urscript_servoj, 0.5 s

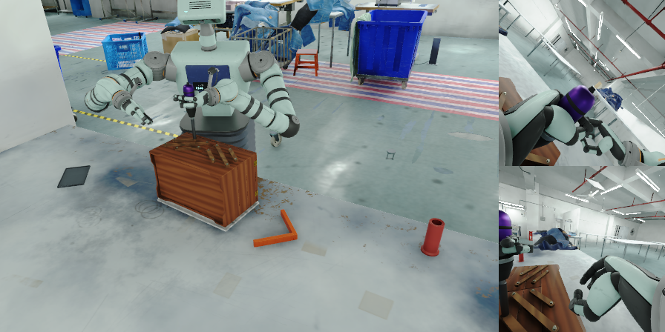R joints 68 51 -30 96 96 -59 56, 612 -75 285, -1 70 -72, 92 28 26, 5, tips 15 27 90, 15 52 91, 6 36 62. L joints 55 32 -27 121 30 -55 146, 555 -10 349, 26 -96 8, -97 -26 5, 0, tips 11 -38 97, 17 -26 97, 5 -37 69. Torso joints 180. Base. Camera 1683 390 750, -86 -13 -49, -13 99 -4
servoj([1.1931, 0.8921, -0.5319, 1.6751, 1.6707, -1.0330, 0.9698]) # right
rq_move(240) # right
set_thumb([0.015, 0.027, 0.090]) # right
set_index([0.015, 0.052, 0.091]) # right
set_middle([0.006, 0.036, 0.062]) # right
servoj([0.9555, 0.5623, -0.4760, 2.1151, 0.5296, -0.9656, 2.5425]) # left
rq_move(255) # left
set_thumb([0.011, -0.038, 0.097]) # left
set_index([0.017, -0.026, 0.097]) # left
set_middle([0.005, -0.037, 0.069]) # left
set_torso([0.180])
set_base([0.000, 0.000, 0.0000])

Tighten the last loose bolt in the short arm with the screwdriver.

servoj([1.1940, 0.8915, -0.5320, 1.6735, 1.6713, -1.0334, 0.9693]) # right
set_thumb([0.015, 0.027, 0.091]) # right
set_index([0.015, 0.051, 0.092]) # right
set_middle([0.005, 0.037, 0.062]) # right
servoj([0.9459, 0.5563, -0.4757, 2.1130, 0.5179, -0.9545, 2.5426]) # left
set_thumb([0.025, -0.053, 0.090]) # left
set_index([0.021, -0.008, 0.083]) # left
set_middle([0.005, -0.036, 0.062]) # left
set_base([0.000, 0.000, 0.0001])
